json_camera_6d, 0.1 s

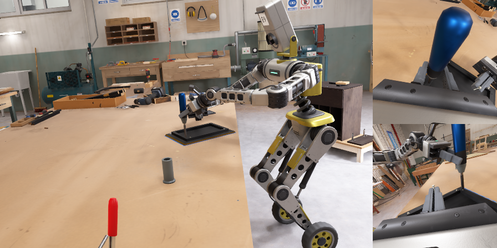R 75 -41 1754, 13 26 -96, -98 14 -10, 2. L -13 -47 1634, -67 44 60, 55 -26 80, 34. Base. Camera 521, -8 -96 -26
{"right": {"position": [0.075, -0.041, 1.754], "rotation": [-0.113, -0.955, -0.274, -0.985, 0.144, -0.098], "gripper": 0.002}, "left": {"position": [-0.013, -0.047, 1.634], "rotation": [-0.507, -0.859, 0.069, 0.547, -0.258, 0.796], "gripper": 0.034}, "base": [0.000, 0.000, 0.000]}

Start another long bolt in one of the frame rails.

{"right": {"position": [0.074, -0.040, 1.751], "rotation": [-0.085, -0.961, -0.263, -0.988, 0.116, -0.104], "gripper": 0.004}, "left": {"position": [-0.011, -0.042, 1.636], "rotation": [-0.516, -0.853, 0.073, 0.548, -0.263, 0.794], "gripper": 0.024}, "base": [0.000, 0.000, 0.000]}
